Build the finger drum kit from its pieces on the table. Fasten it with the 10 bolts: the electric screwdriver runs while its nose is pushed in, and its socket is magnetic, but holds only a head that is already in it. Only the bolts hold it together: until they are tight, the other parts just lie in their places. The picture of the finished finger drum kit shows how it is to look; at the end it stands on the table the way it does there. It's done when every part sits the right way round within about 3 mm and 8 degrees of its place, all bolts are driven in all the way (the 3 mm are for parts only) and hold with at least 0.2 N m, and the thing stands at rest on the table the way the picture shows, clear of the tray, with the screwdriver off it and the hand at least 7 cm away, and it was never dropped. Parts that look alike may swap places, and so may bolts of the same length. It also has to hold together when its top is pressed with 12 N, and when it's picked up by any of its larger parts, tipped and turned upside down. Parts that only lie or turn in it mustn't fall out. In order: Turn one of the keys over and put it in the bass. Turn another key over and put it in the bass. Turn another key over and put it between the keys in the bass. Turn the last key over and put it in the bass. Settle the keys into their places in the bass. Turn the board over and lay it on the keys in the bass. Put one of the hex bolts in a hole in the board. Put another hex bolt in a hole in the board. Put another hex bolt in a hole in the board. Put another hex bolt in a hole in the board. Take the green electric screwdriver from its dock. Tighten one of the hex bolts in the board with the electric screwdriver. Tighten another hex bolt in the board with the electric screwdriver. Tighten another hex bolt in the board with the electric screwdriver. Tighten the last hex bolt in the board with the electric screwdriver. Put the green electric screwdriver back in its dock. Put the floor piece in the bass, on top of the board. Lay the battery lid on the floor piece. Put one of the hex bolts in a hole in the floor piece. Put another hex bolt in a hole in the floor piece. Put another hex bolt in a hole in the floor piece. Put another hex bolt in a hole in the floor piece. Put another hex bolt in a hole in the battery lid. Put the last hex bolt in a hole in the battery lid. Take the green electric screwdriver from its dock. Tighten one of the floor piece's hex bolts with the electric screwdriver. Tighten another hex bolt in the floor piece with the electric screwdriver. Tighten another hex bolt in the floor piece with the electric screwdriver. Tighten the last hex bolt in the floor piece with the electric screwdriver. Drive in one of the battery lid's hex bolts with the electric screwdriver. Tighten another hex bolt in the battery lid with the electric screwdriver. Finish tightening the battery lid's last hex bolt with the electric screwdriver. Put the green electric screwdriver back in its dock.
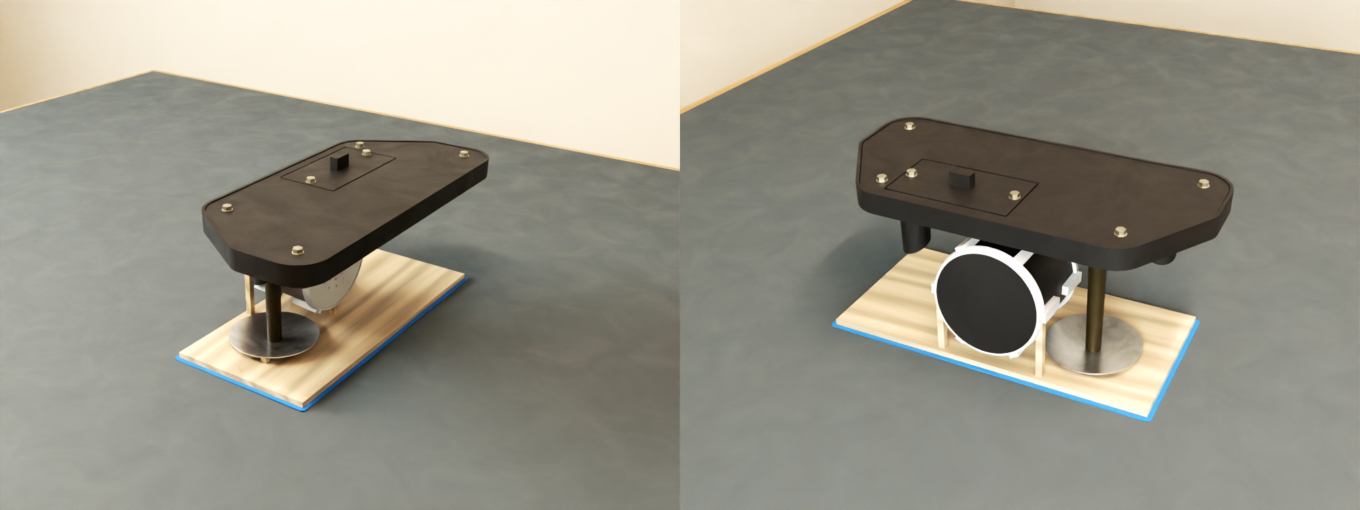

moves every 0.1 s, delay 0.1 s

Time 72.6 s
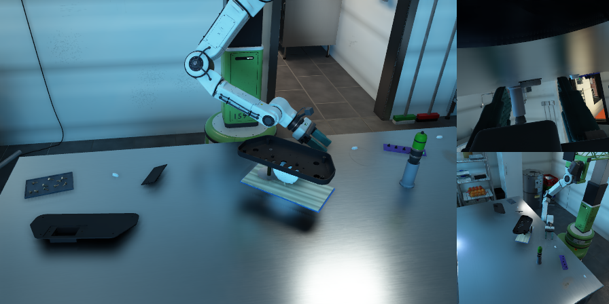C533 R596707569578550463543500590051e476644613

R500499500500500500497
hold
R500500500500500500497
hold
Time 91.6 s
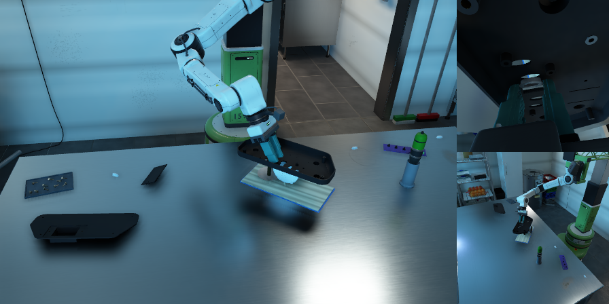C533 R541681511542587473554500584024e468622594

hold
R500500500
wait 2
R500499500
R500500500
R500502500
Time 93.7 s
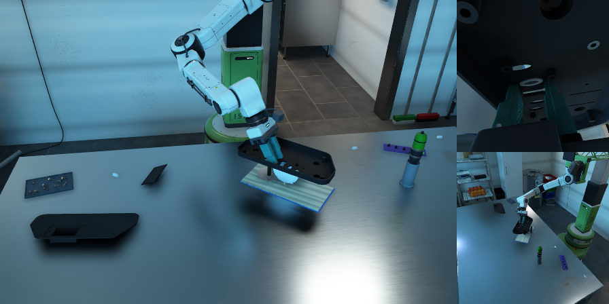C533 R541682511543586473554499584027e468623594

hold
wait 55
R500496500
R500490500500500500505
R497483502500501501500
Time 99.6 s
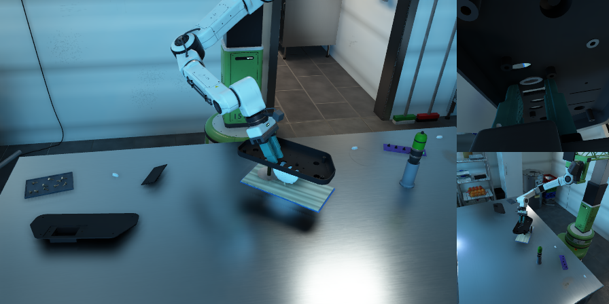C533 R541680511543586473554500584027e468622594

R493478506500502501508
R482477512499506501500e484492517
R469480519498511502508
R459483524498516503500
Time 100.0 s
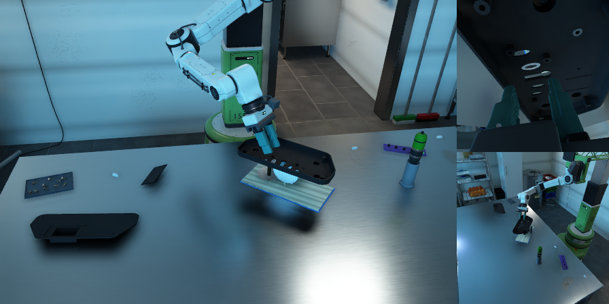C533 R531670517536587466564503577042e461618601

R455484527497519503506
R453487528496521503500
R452491529495522503507e484502556
R453498529494523502500
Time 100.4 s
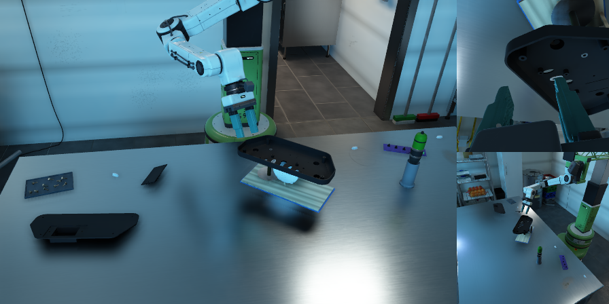C533 R514666528522585453582509556055e452616622

R453505529493524501505
R454511528492524500500
R454514528491524500500
R455515529490524500500
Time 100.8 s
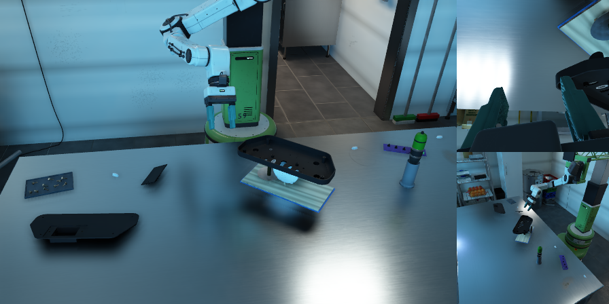C533 R494669539503579439596514523060e454624650

R455515529489523499500
R455516529489522498500
R454517530488521498500
R455519530488519498500
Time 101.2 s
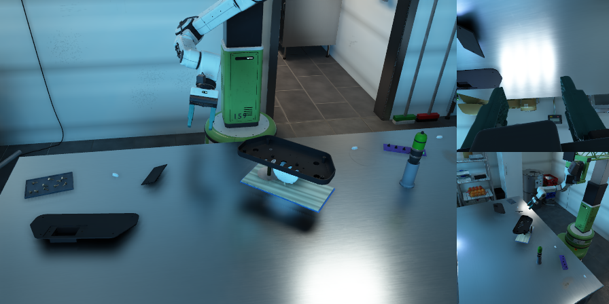C533 R474676552483568428598513488060e468633676

R455520530488517498500
R457519528489515498500
R461518526489513498500
R466517523491511498500
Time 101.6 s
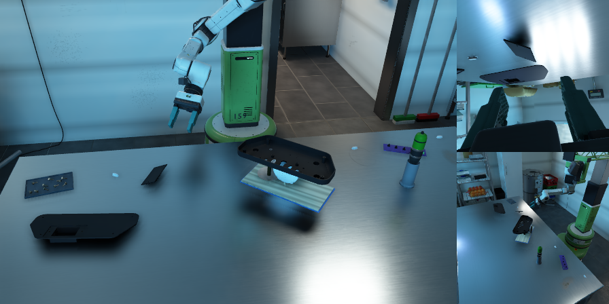C533 R456684564468556423593505465060e481636691

R472515520493508499500
R480511514495506499500
R487509509497504499500
R493505505
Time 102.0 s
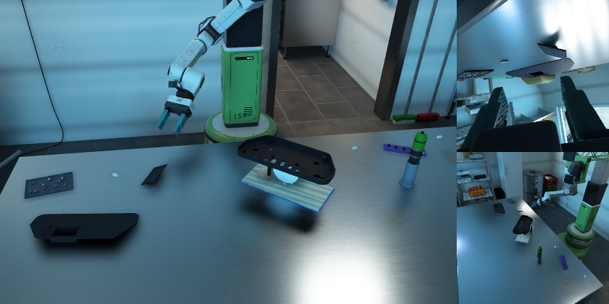C533 R447690570462550422590500456060e486637694

R497502502
hold
R500500500
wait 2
B502498500
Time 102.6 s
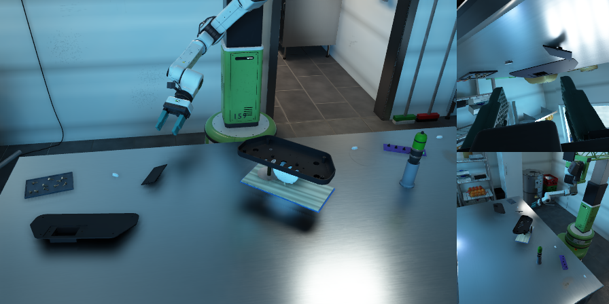C533 R446690570462550423590500456060e486637694

B507491500
B514480500
B522470500
B529463500
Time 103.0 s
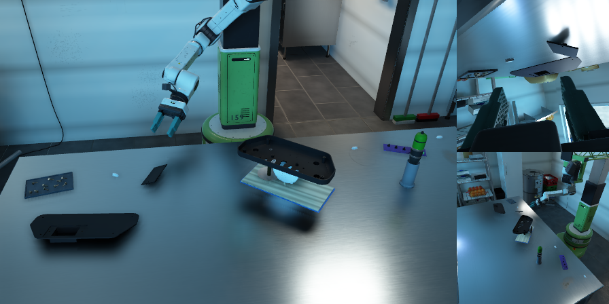C533 R439690564461550423590500456060e479637687

B533457500
B535453500
B536452500
B535454500
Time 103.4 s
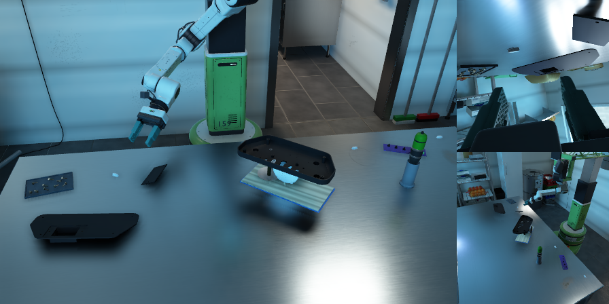C533 R419690543462550423590500456060e461637670

B532458500
B526465500
B519474500
B511485500
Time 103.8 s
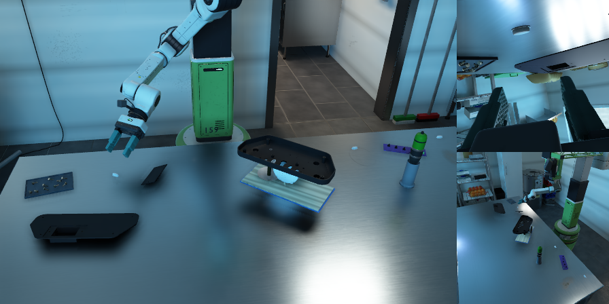C533 R408690532462550423590500456060e447637656

hold
hold
hold
hold
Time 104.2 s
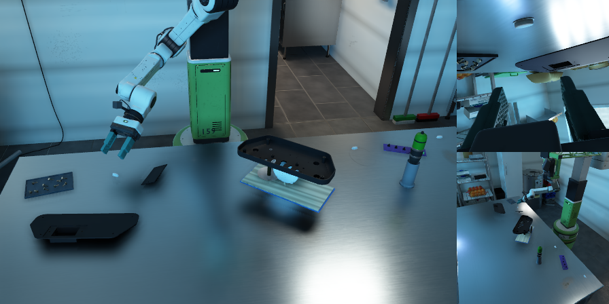C533 R407690531462550423590500456060e446637655

hold
hold
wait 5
R500500500
R500505500
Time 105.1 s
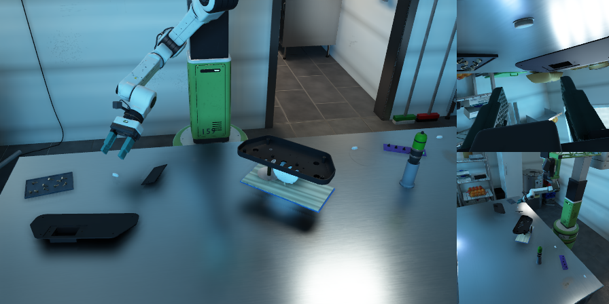C533 R407690531462550423590500456060e446637655

R500511499
R500518499
R500521499e508511494
R500519500
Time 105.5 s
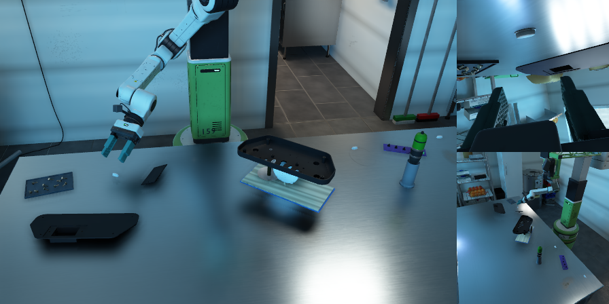C533 R407697531462550423590500456060e448640653

R499514500e507508496
R499508500
hold
hold
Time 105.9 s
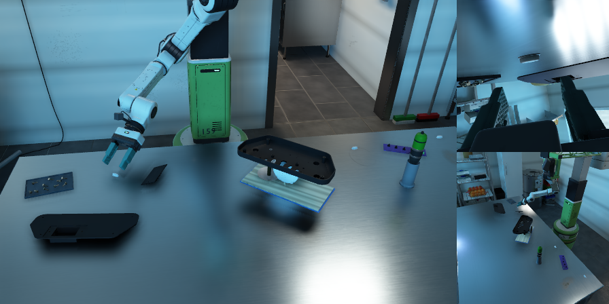C533 R407701531462550423590500456060e450642652

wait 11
R500501500499500500497
R500505497499499500500
R500509495500497500500
R500511495
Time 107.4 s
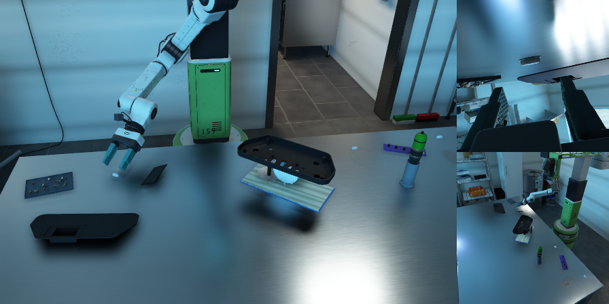C533 R407702530462550422590500457060e448641651

R499510497500498500500
R500509498500499500497
R500507500e503504498
R500504500500500500497
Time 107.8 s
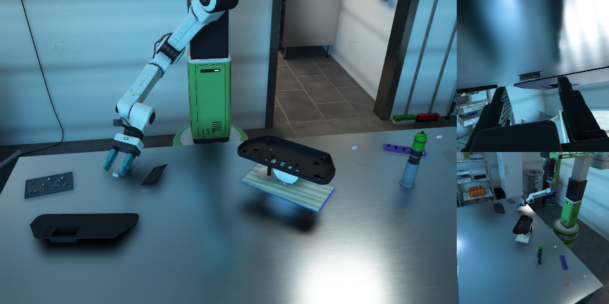C533 R406707529464550421591500459054e446642648

hold
R500500500500500500497
hold
R500500500500500500497
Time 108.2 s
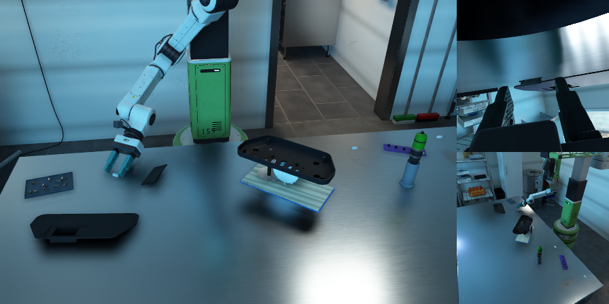C533 R406707529464550421591500459048e446642648

R500499500
R500499500500500500497
hold
R500500500500500500497
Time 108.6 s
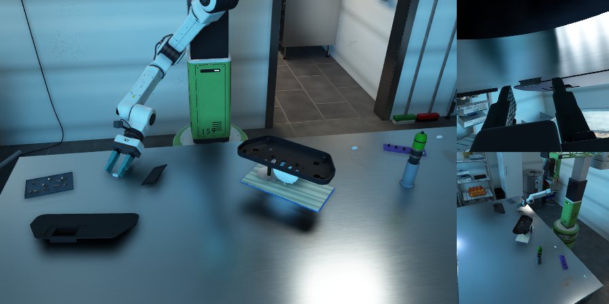C533 R406707529464550421591500459042e446642648

hold
R500500500500500500497
hold
R500500500500500500497
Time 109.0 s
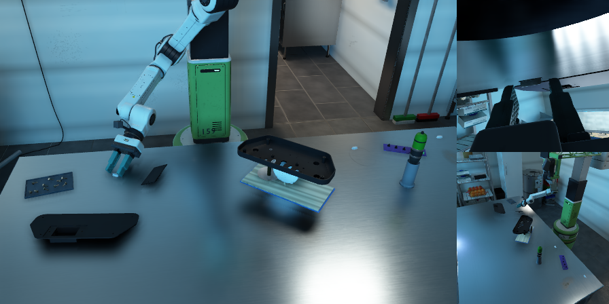C533 R406707529464550421591500459036e446642648

hold
R500499500500500500497
hold
R500500500500500500497
